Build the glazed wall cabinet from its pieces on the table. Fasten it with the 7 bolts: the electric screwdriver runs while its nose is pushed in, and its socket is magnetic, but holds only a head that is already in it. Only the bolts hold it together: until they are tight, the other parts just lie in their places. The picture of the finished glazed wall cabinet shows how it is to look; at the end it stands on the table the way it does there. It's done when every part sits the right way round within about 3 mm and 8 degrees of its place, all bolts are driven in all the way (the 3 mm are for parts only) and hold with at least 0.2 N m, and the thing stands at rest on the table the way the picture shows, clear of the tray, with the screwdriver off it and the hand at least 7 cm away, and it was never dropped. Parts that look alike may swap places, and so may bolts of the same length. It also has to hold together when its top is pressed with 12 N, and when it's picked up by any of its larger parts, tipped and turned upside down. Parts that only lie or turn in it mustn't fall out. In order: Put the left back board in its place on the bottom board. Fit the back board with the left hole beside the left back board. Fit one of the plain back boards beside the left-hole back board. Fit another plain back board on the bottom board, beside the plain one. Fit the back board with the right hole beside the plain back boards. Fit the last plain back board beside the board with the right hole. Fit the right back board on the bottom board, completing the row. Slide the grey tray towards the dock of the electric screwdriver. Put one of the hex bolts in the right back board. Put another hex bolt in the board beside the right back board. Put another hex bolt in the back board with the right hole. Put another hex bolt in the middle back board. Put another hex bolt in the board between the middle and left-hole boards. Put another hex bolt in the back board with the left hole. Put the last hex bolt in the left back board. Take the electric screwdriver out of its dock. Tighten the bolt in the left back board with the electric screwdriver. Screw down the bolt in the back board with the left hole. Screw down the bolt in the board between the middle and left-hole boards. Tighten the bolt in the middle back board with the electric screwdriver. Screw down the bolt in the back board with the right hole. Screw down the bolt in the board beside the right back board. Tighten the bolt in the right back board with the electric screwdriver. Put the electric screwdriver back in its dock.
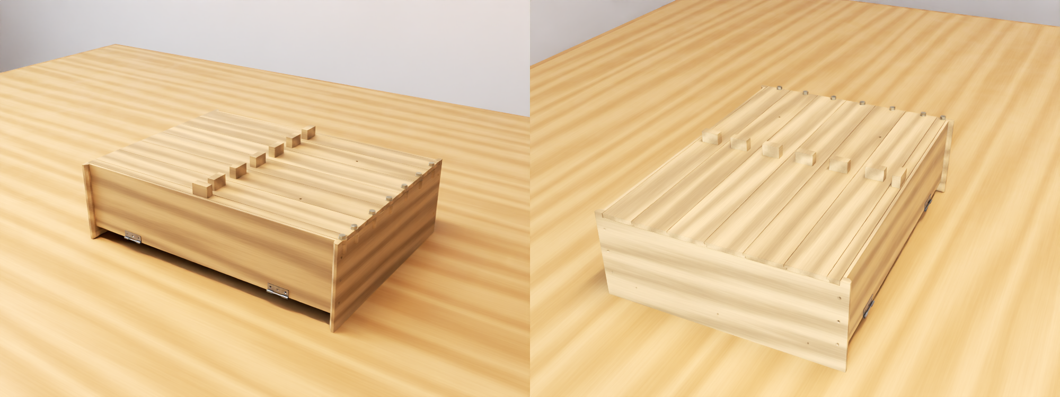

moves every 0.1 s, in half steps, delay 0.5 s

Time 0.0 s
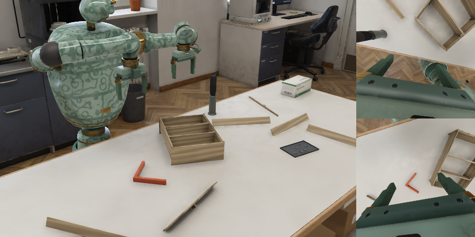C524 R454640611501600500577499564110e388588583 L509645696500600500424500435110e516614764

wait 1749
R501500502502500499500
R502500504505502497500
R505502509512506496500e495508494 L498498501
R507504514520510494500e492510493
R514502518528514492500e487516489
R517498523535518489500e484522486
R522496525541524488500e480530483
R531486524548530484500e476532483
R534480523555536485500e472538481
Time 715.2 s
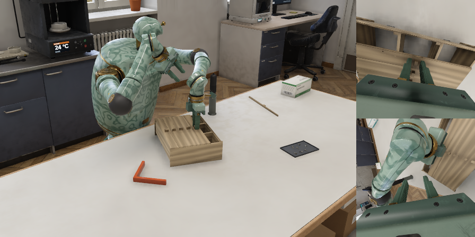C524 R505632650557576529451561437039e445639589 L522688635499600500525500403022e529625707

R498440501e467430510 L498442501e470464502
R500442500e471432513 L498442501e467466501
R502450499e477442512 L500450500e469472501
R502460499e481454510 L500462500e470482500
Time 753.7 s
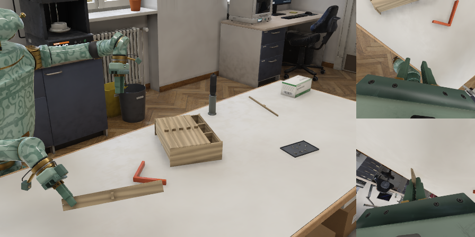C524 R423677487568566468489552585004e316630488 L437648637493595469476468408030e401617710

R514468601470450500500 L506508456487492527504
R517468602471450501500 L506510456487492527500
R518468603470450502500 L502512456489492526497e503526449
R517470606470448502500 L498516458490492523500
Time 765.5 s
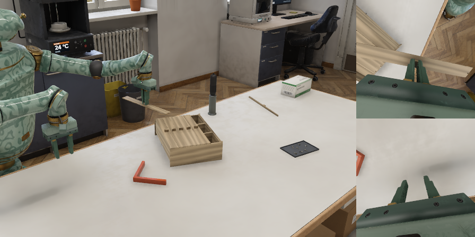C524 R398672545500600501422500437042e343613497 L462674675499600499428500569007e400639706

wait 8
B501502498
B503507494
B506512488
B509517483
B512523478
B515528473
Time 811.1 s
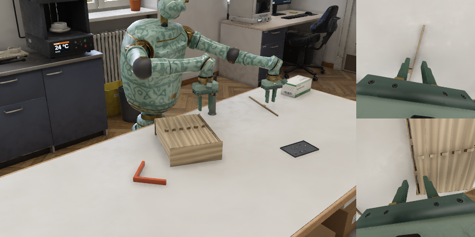C524 R533672650500600500406500466039e466613623 L631700737500600500406500465030e585645793

L500500500
hold
hold
hold
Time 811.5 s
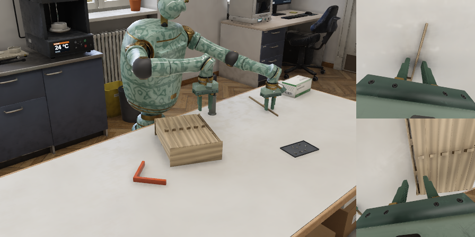C524 R533672650500600500406500466039e466613623 L631710737500600500406500465030e583650791

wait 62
L498498501500502500470
hold
L500500500500500500500
L500500500
L500498500
R505496504503502501500 L498486501
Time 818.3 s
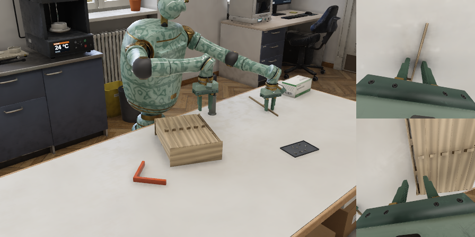C524 R533672650500600500406500466039e466613623 L631710737500600500406500465030e583650791

R512494510507504501500 L498470501
R524490515514508502500 L496452500499502498500
R530490518518510504505 L491438496497508499500
R539488523522514504500 L473436483493524495500
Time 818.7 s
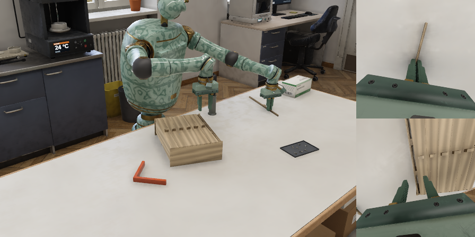C524 R533672650500600500406500466039e466613623 L631710737500600500406500466004e583650790

R545484526527516504500 L455442470488542490500
R552480531530518505500 L441454461485552488500
R558480533532518506500 L438464458485556488500
R561480534532518506500 L438470460484558486500
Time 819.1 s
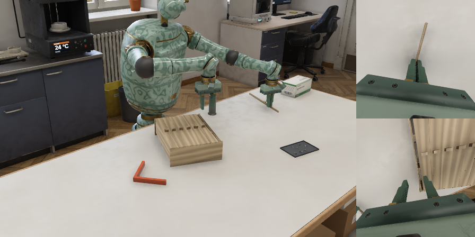C524 R537671653498600510404501471039e470613624 L630701736501600499405501468004e584648794

R561478534532520506500 L438470460482558487500
R558478533532520506503 L438470458482558487500
R557478531532520506500 L438470455484558486500
R559476530531520504497 L437472456484558486500
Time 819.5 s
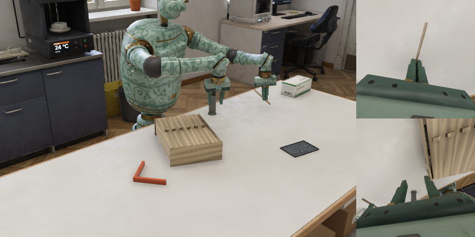C524 R547668658497596528402502482044e476613626 L621691730507599489400507497004e585648799

R560474532531520504500e543532527 L438470458482558487500
R558476533531520504500e544544529 L434470460482558487500
R555480532531518504500e542544532 L434470460482556487500
R553486533530516505500 L432470461484556486500
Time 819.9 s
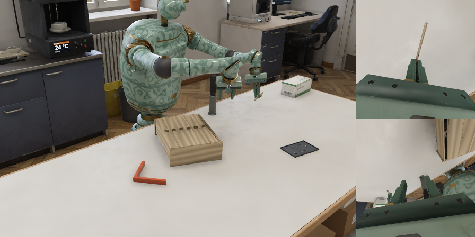C524 R561662666498585553400498498047e490615631 L606684720510595471411521541004e583652803

R548492536524514503500e535534533 L432468461484558486500
R534504539517512502500 L432468461482558487500
R520514539510508502500e512538519 L434470460482556487500
R511518535 L435472462484552486500
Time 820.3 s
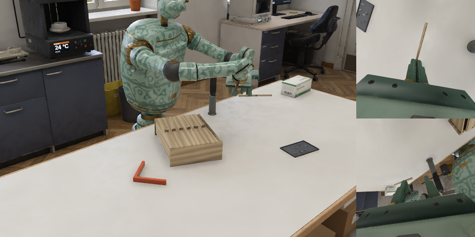C524 R574658673504570571401494511044e499623638 L593678711504590456438537570004e581656802

R505520531e504536512 L439474466485548488500
R502518526 L450480474488540490500
R501514520 L466482482492530493500
R500506509e501512506 L479488491494518497500
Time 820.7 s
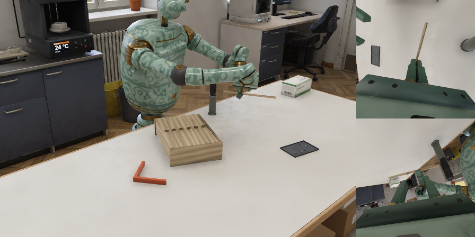C524 R582658679508560580402489518044e505628643 L580673704493585447471549582004e580657799

R497502504 L492494497497506499500
hold
hold
hold
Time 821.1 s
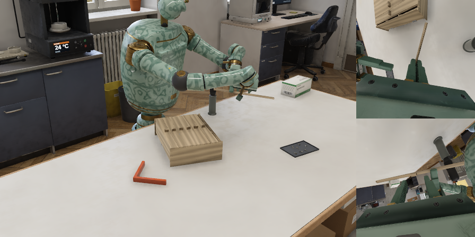C524 R583662686508559580402489518044e506635646 L569668697482580443503558581004e579659793

hold
hold
hold
hold
hold
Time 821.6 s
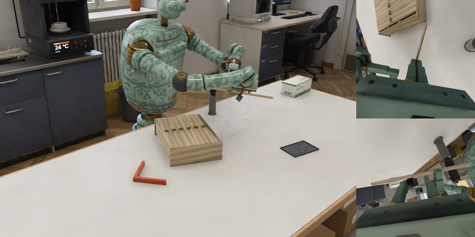C524 R583662686509559580402489518044e506636646 L567667696480579442508560580004e578659791

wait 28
R498502505502500499488
R498508514503500501500
R499516521503500501500
R500518525503500501500
R500516525
R498514522502500499500
R498510514
R499504507 L498500501
